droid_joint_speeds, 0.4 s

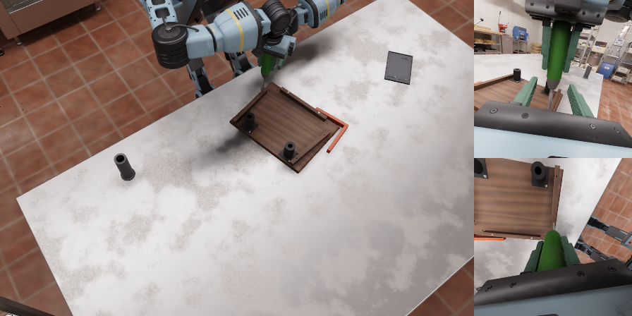R joints 128 26 -92 108 -80 91 -41, 441 -74 946, -5 -3 -100, -84 -54 5, 33. L joints 93 38 -104 130 -45 -40 -80, 419 -41 913, 54 -84 -1, -84 -54 -4, 60. Torso joints 378. Base. Camera 1117 -696 1961, -39 29 -88, 59 81 1

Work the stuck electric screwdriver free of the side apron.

[0.00, 0.00, 0.00, -0.01, 0.00, 0.00, 0.00, 0.79, 0.00, 0.00, 0.00, 0.00, 0.00, 0.00, 0.00, 0.45, 0.000, 0.000, 0.000, 0.000]
